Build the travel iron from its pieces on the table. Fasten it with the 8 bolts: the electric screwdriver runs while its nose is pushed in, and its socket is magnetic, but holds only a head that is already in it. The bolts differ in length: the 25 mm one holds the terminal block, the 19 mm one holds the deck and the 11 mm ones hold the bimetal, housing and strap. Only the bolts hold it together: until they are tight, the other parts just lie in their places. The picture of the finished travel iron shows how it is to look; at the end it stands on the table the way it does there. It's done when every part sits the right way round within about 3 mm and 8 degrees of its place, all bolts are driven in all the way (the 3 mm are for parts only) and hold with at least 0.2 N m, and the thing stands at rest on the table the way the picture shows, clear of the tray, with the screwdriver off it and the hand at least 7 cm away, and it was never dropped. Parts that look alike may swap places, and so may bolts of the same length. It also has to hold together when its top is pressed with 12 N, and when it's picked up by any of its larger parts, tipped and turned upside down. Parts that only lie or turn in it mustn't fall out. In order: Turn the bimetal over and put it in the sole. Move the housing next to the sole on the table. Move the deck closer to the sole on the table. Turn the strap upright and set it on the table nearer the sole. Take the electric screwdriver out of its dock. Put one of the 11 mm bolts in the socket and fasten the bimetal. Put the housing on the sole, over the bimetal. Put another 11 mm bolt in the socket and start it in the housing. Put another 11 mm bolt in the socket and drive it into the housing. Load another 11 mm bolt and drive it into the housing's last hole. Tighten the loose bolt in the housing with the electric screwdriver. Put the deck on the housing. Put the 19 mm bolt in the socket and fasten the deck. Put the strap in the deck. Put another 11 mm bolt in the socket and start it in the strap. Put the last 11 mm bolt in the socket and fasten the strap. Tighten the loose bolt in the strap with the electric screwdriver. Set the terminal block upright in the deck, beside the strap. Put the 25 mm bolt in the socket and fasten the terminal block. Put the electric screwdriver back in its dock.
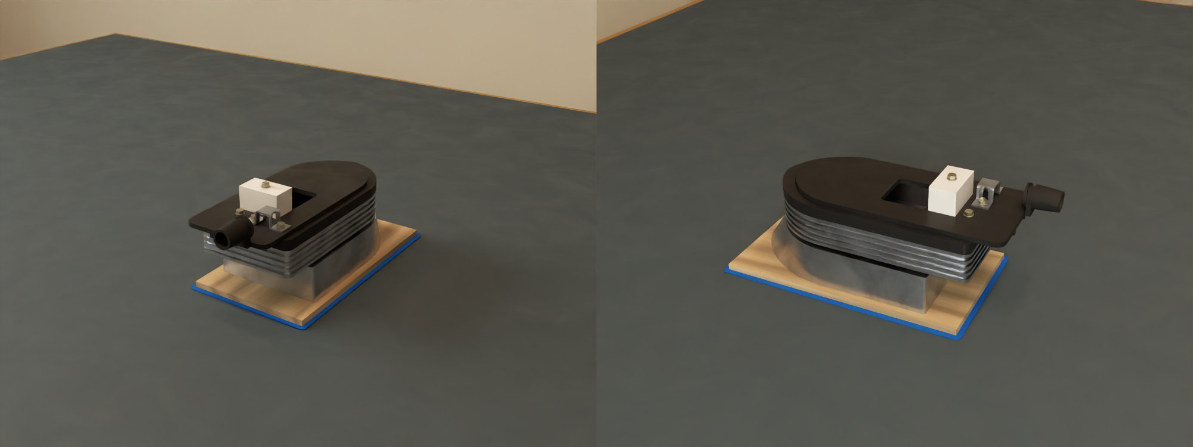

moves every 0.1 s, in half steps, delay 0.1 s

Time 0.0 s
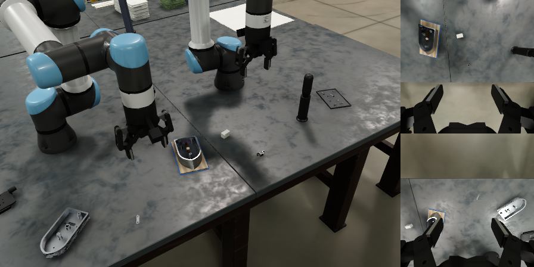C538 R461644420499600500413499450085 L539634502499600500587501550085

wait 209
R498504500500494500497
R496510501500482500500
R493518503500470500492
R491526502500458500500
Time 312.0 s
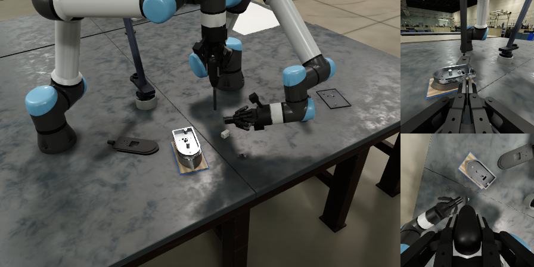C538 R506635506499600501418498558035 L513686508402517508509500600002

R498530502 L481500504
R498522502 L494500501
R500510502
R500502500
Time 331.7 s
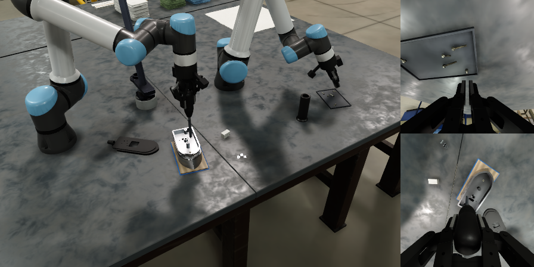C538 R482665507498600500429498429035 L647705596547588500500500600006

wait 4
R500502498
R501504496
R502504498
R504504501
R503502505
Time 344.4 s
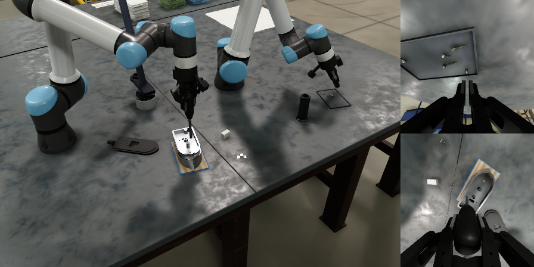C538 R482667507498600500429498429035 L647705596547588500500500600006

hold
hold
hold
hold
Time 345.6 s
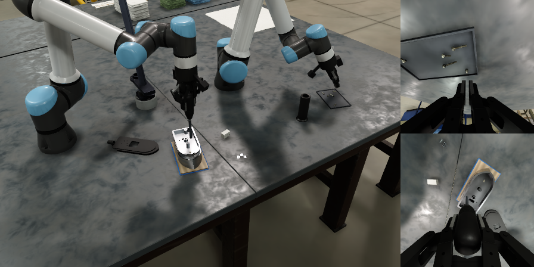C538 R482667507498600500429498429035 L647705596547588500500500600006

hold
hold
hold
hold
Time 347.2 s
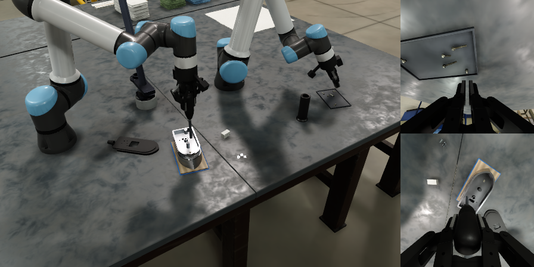C538 R482667507498600500429498429035 L647705596547588500500500600006

hold
hold
R500506500
R500496500
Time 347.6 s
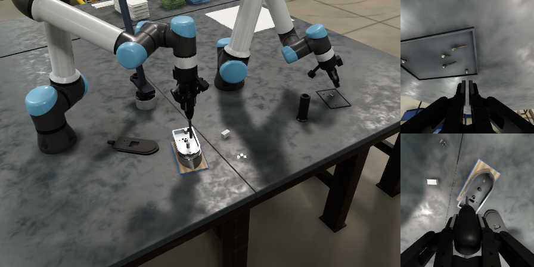C538 R482667507498600500429498429035 L647705596547588500500500600006

R500484500 L500502500500498500500
R500476498 L502510500500492500500
R504462499500502500500 L502516500500490500500
R510446500500512500500 L502516498500492500500
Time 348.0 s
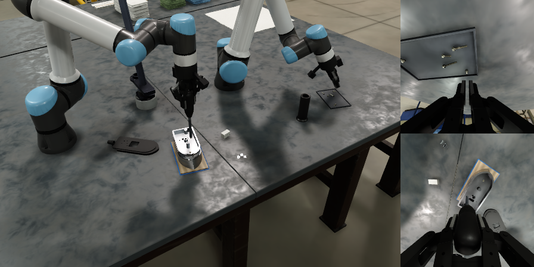C538 R482664507498600500429498429035 L647706596547588501497500600006

R515438499500524500500 L500512498500494498500
R523442497500538500500 L500512498
R532452495500550500500 L502512500499500504500
R533458497500556500500 L500508500498500516500
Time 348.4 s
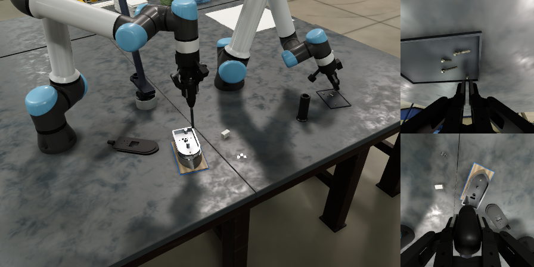C538 R486651507498600500415498447035 L647709596547588503493500600006

R531460499500556500500 L498504500498500528500
R531458499500556500500 L498500500497500532500
R531462499500556500500 L496500501497500530500
R531458499500556500500 L494498501499500522500
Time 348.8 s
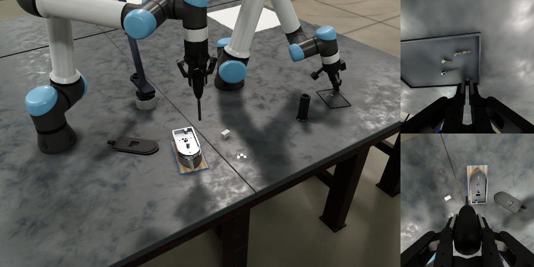C538 R493642506498600500401498488035 L647710596528596502492501600006

R533458499500556500500 L494500499500500520500
R535458498500556498500 L494504499499500524500
R535462498500554500500 L496504499498500528500
R529464498500548500500 L498502500496500526500
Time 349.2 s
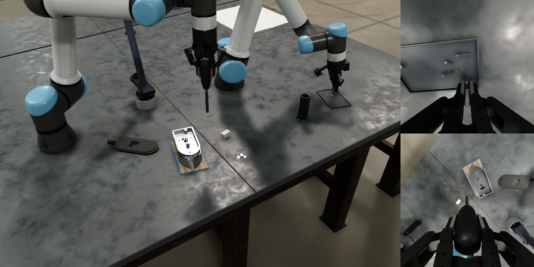C538 R500634506499600500403499526035 L646711596514599501492500600006

R523470499500540500500 L500502500498500518500
R518476500500530500500 L502502500
R512486501500518500500 L500506500
R506492501500508500500
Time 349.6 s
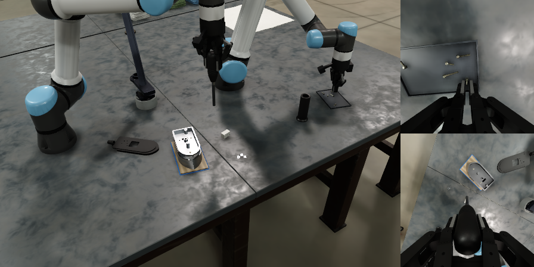C538 R505628506499600500416499554035 L646711596500600500492500600006

R502496500 L500504500500500500495
hold
R500498500500500498500
hold
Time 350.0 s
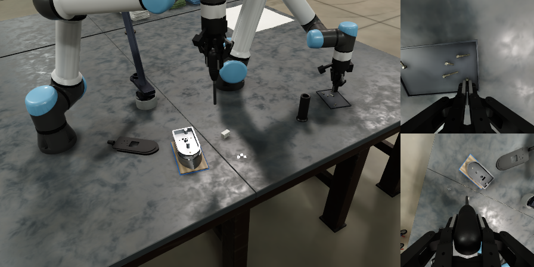C538 R506627506499600500418499557035 L646711596500600500492500600002

hold
hold
hold
hold
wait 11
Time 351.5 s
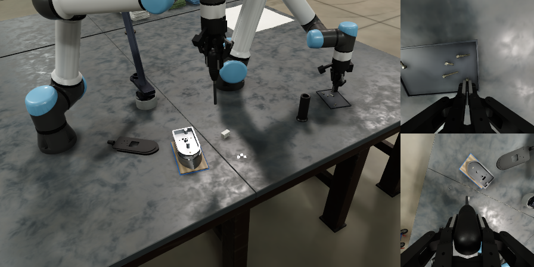C538 R506627506499600501418499557035 L646711596500600500492500600002

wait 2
L498492500
L498472502
L494450499500500502500
L488436491499500504500
L472432477500502510500
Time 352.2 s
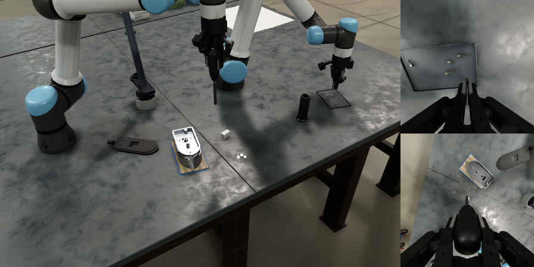C538 R506627506499600501418499557035 L645705596500600499492501600002

L455434463502502517500
L440442456503502521500
L431450452501504523500
L423464448500504527500
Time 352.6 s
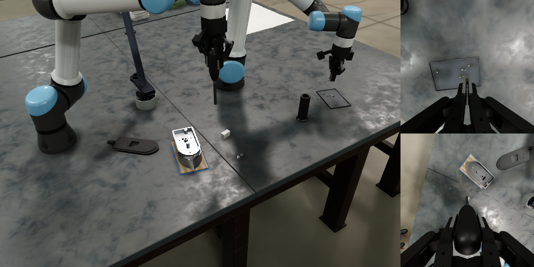C538 R506627506499600501418499557035 L636691589490600501494499600002

L422478448502502527500
L418490445502502529500
L415498442500502529500
L413502442500502529500
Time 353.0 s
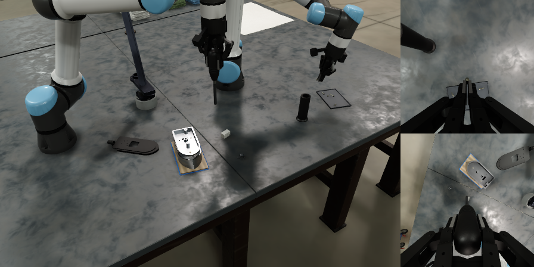C538 R506627506499600501418499557035 L619686577472596502496497600002

L415498442500504529500
L417498440500504529500
L415498440500502529500
L419500441500502527500
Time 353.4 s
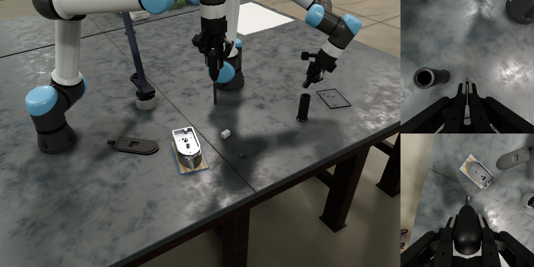C538 R506627506499600501418499557035 L600686564453588504500495600002

L421502441500502529500
L422502444500500529500
L418498445500500529500
L414496444500502529500
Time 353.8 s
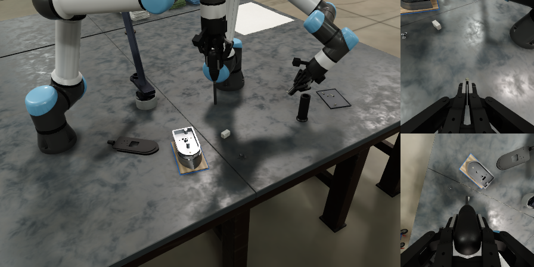C538 R506627506499600501418499557035 L580685550435576506503495600002

L413498442498502528500
L415500440498500528500
L415498438500500529500
L415498438500500529500
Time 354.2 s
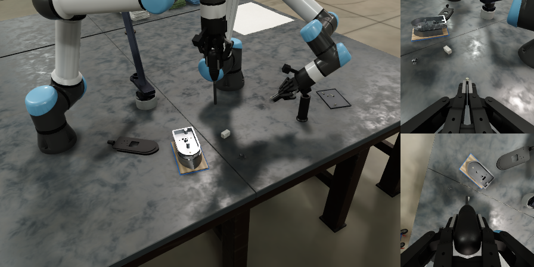C538 R506627506499600501418499557035 L564685539423564507505496600002

L417500439498500528500
L419502441498500528500
L417502440498500528500
L421502441498500526500
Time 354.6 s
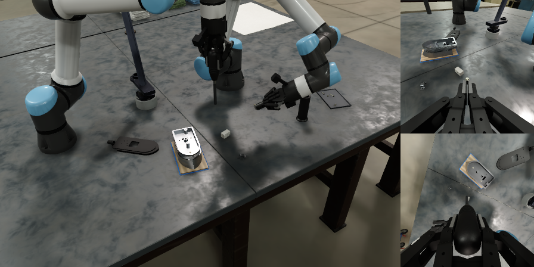C538 R506627506499600501418499557035 L545685526412547508508497600002

L419504441500498529500
R498508500 L419510441500498529500
R498520500 L422514444498498526500
R498530500 L426512457500498520500
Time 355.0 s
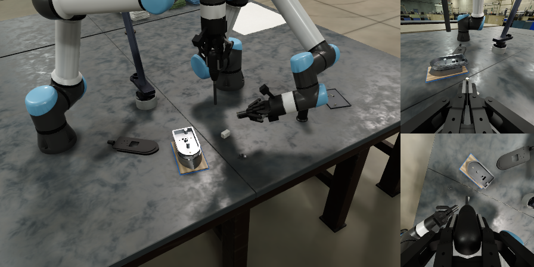C538 R506628506499600501418499557035 L528685513405529508508499600002

R500532500500500500500 L429506478499498514500
R502534500 L440500493498498508500
R502536500 L452500502
R500534500 L472502504
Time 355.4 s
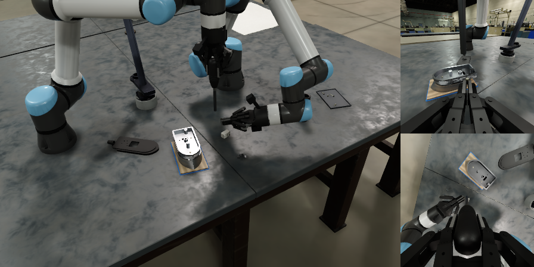C538 R506635506499600501418499557035 L513687507402518508508501600002

R500528500 L489502502
R500518498
hold
hold
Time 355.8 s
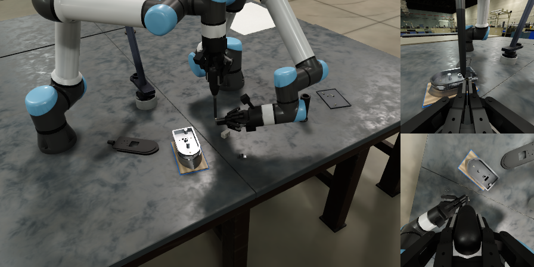C538 R506642506499600501418499557035 L509687508402518508508501600002

hold
hold
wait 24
R501504506
R499512512
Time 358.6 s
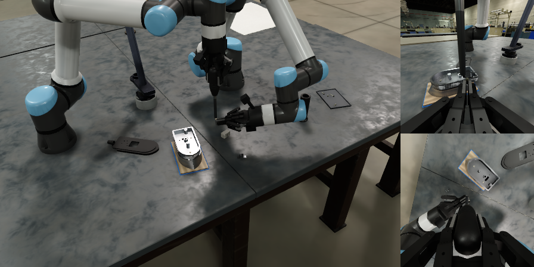C538 R506642506499600501418499557035 L509687508402518508508501600002

R500512510
R503508505 L500498500
R503502503
R503502505
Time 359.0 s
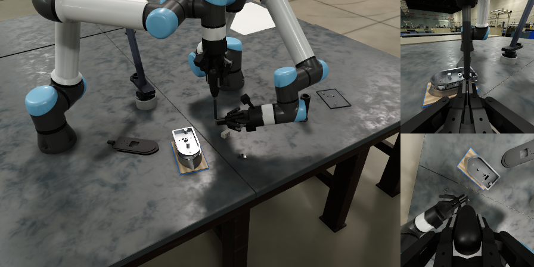C538 R506644508499600501418499557035 L509687508402518508508501600002

R499500504
R495500503
R494500499
R497498497
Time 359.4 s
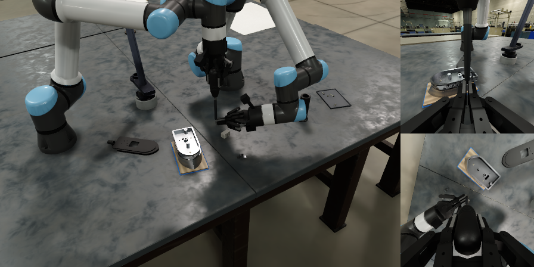C538 R506645508500600500418500557035 L509687508402518508508501600002

R497498493
R499500494
R501500496
R504500499
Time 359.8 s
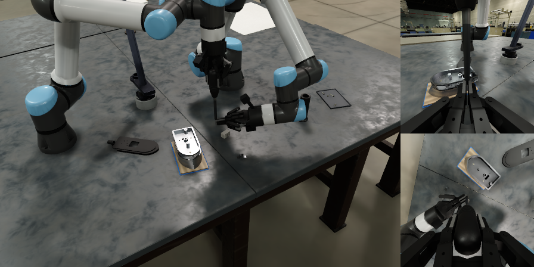C538 R506645507500600502418499557035 L509687508402518507508501600002

R504500501498492502500
R503498503498482500500
R501498504498464500500
R499498504500446500500
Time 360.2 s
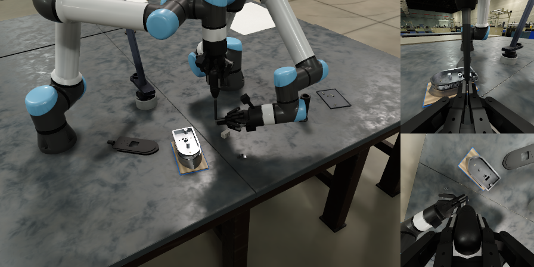C538 R506645508499600501414499552035 L509687508402518508508501600002

R498498502500438500500
R498498500502438500500
R500498500502438500500
R500500500502438500500
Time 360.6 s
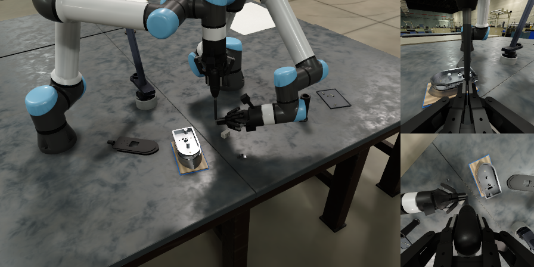C538 R506645508499600500400499504035 L509687508402518508508501600002

R500500500502436500500
R500500500502438500500
R500498500500436500500
R500498500500436500500
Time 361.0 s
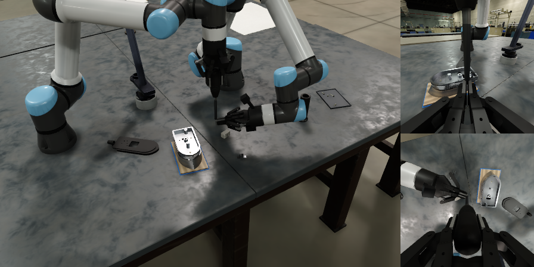C538 R506645508499600500407499462035 L509687508402518508508501600002

R502498500500440500500
R502498500500450502500
R500500500500476500500
R498502500500508500500
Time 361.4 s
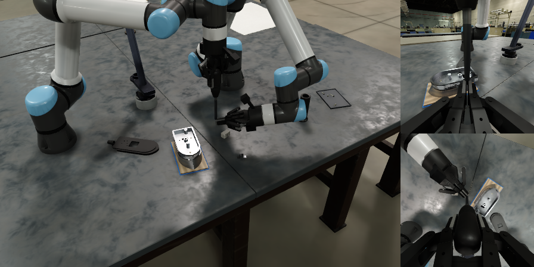C538 R506645508498600499432498426035 L509687508402518508508501600002

R500500500500516500500
hold
hold
hold
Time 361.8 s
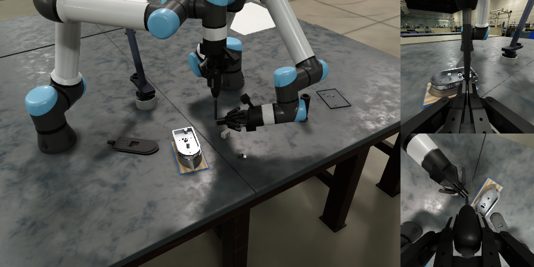C538 R506645508498600499429498430035 L509687508402518508508501600002

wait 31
L500500500500500500514
L500500500500500500510
hold
hold
